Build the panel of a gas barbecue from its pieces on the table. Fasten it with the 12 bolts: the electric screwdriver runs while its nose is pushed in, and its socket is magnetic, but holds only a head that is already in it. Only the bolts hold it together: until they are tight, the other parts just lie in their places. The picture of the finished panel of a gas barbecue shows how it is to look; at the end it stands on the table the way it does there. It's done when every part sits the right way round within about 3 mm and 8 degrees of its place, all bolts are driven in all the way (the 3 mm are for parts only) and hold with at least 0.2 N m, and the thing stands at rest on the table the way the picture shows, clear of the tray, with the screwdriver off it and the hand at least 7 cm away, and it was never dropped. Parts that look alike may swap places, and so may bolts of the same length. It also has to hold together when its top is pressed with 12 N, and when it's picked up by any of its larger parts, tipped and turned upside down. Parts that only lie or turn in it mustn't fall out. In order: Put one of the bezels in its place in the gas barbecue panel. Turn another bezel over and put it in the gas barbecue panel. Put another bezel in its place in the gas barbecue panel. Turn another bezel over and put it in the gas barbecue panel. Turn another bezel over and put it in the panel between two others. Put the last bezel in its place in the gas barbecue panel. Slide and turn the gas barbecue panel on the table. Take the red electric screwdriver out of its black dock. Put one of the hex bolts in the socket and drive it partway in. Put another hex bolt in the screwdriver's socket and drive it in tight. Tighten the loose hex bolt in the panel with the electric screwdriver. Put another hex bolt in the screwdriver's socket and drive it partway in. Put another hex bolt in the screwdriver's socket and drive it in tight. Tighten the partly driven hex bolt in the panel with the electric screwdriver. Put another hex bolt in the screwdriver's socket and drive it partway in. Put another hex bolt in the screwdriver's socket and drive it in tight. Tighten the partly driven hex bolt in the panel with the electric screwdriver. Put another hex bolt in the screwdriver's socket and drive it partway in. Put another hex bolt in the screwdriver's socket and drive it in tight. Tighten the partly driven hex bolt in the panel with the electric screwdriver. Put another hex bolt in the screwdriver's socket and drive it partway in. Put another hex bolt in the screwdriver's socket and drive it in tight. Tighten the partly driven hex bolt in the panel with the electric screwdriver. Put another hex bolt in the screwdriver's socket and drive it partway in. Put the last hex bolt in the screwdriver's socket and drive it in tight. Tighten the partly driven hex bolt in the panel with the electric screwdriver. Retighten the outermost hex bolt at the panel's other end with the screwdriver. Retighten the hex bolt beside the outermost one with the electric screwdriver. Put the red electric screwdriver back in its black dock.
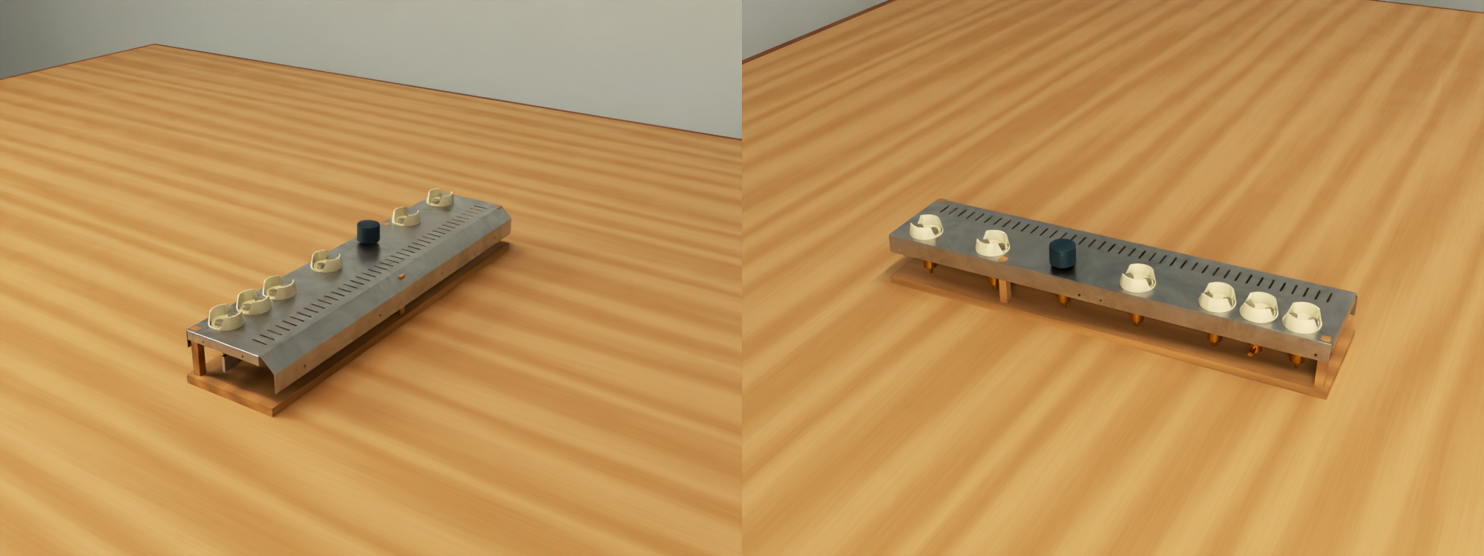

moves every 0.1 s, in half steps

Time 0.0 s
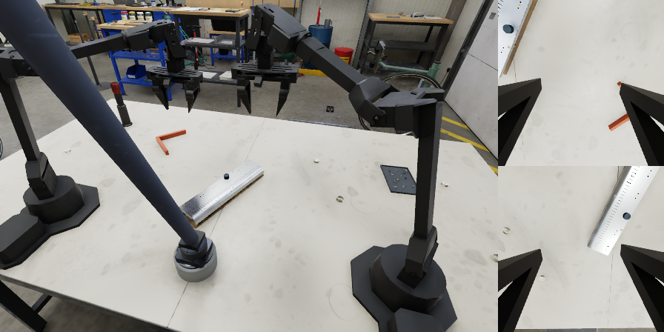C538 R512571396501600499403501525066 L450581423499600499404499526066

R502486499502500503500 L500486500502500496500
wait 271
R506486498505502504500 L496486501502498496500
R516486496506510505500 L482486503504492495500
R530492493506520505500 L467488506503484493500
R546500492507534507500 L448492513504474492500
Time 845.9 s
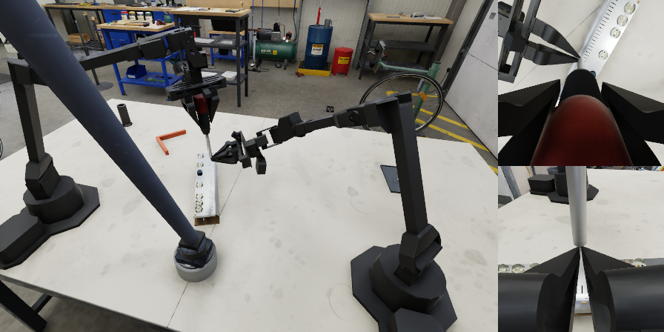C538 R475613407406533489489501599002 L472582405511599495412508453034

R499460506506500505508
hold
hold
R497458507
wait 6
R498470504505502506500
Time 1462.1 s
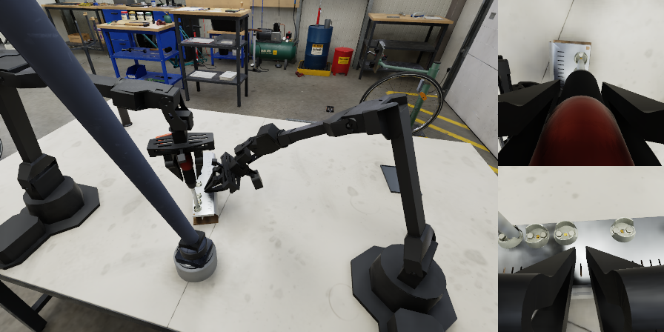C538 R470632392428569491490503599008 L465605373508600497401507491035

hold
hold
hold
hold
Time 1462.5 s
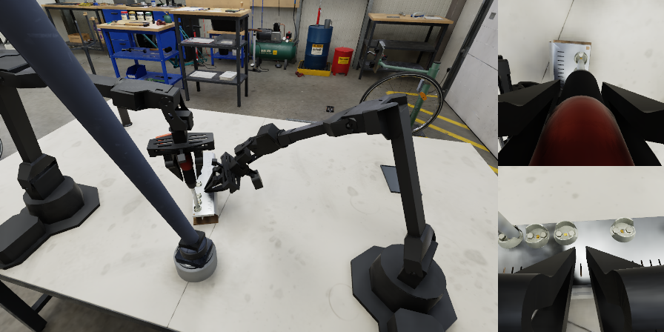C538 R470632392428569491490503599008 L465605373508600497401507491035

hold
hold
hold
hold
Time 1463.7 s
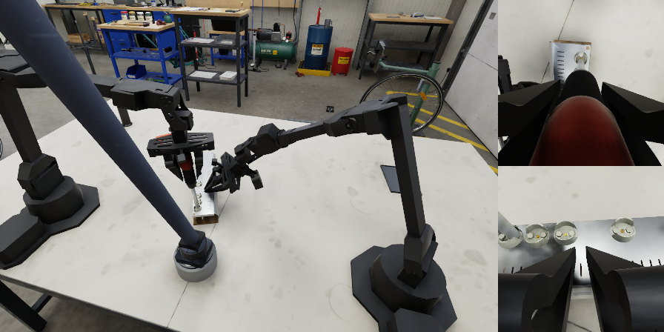C538 R470632392428569491490503599008 L465605373508600497401507491035

hold
hold
hold
hold
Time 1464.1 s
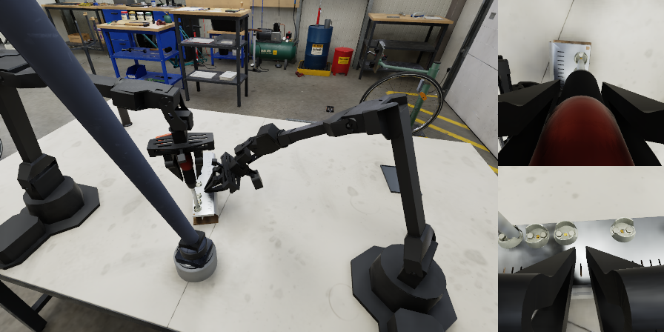C538 R470632392428569491490503599008 L464605373508600497401507491035

hold
hold
hold
hold
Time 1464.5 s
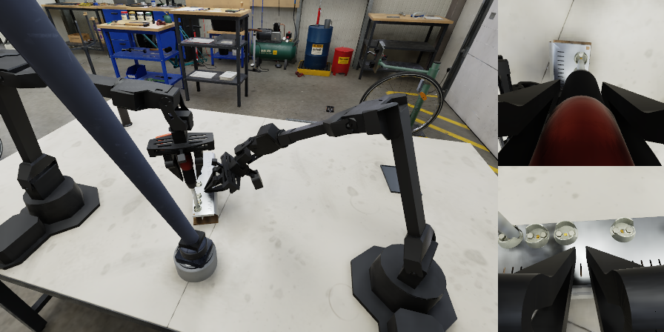C538 R470632392428569491490503599008 L464605373508600497401507491035

hold
hold
hold
hold
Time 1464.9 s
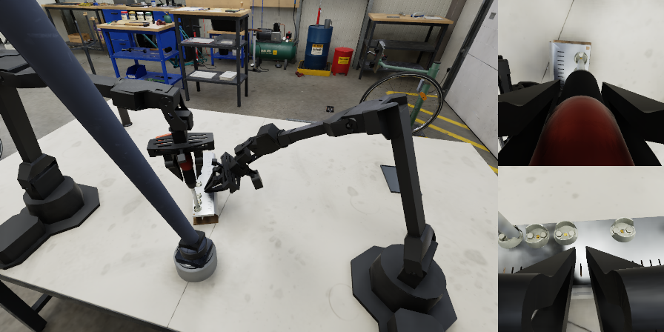C538 R470632392428569491490503599008 L464605373508600497401508491035

hold
hold
hold
hold
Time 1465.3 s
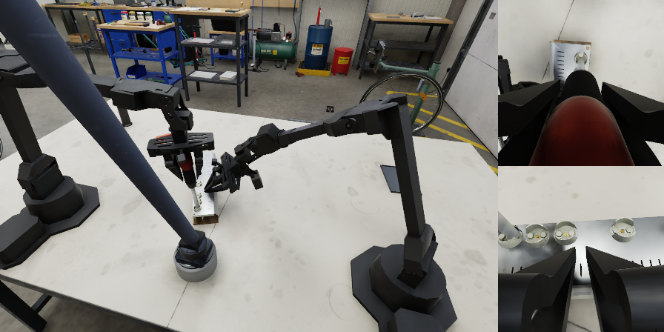C538 R470632392428569491490503599008 L464605373508600497401508491035

hold
hold
hold
hold
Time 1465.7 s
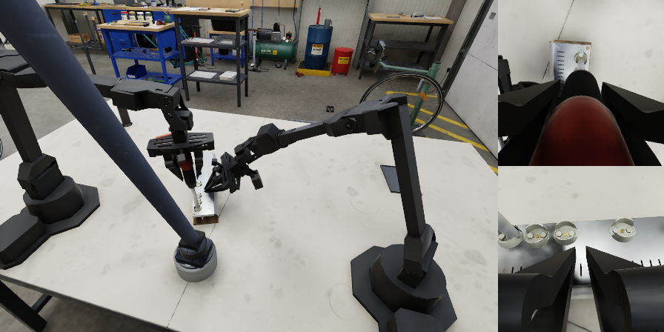C538 R470632392428569491490503599008 L464605373508600497401508491035

hold
hold
hold
hold
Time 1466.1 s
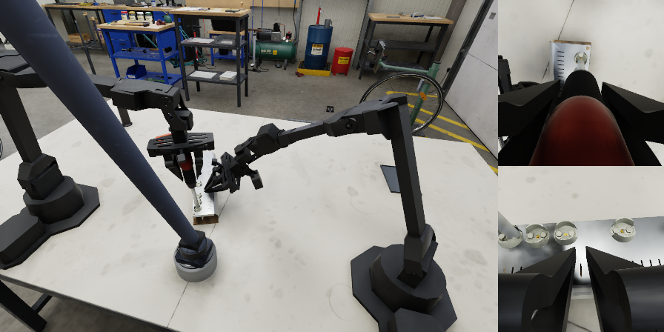C538 R470632392428569491490503599008 L464605373508600497401508491035

hold
hold
hold
hold
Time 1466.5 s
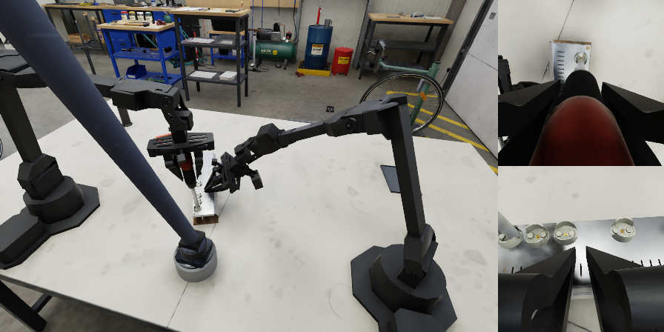C538 R470632392428569491490503599008 L464605373508600497401508491035

hold
hold
hold
hold
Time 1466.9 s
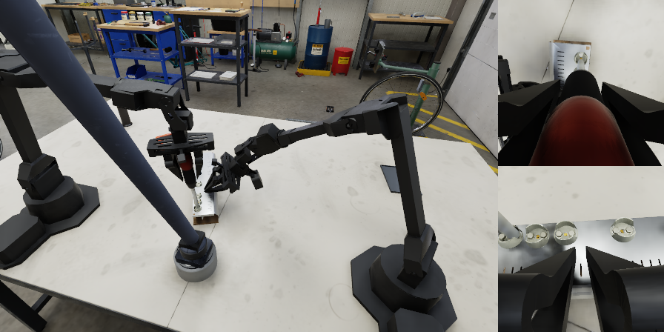C538 R470632392428569491490503599008 L464605373508600497401508491035

hold
hold
hold
hold
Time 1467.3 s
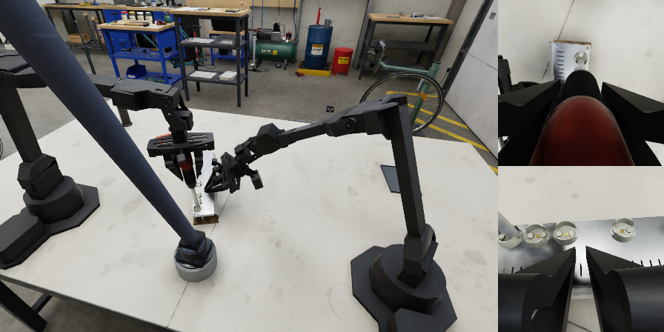C538 R470632392428569491490503599008 L464605373508600497401508491035

hold
hold
hold
hold
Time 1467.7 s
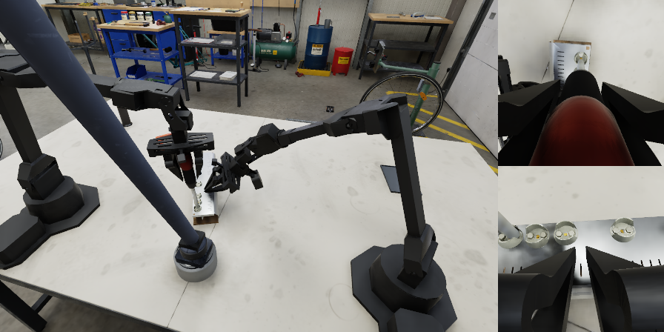C538 R470632392428569491490503599008 L464605373508600497401508491035

hold
R502508496500498497500
R504516495499498496500
R509526491498498494500 L503484500499496496500
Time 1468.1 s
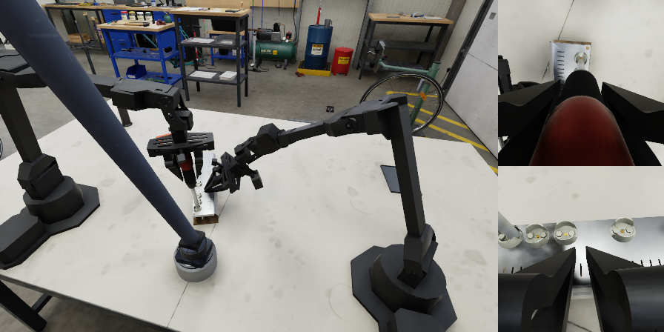C538 R470632392428569491490503599008 L464605373508600497401508491035

R512538489499498491500 L504484499499490496500
R513542488497496490500 L504484499498482497500
L504484499498478497500
L504486499498478497500
